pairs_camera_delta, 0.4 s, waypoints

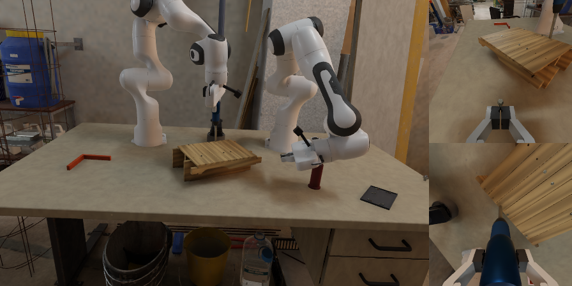R 6 -154 1183, -1 87 49, -26 47 -85, 37. L 259 56 1032, -95 19 24, 17 -32 93, 2. Camera 515, 5 -94 -33

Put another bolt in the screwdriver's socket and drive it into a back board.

R: position x=-11 y=+20 z=-32 rotation rx=+12.5 ry=+2.1 rz=-3.0 grip=-10 | L: position x=+0 y=+0 z=+0 grip=-2
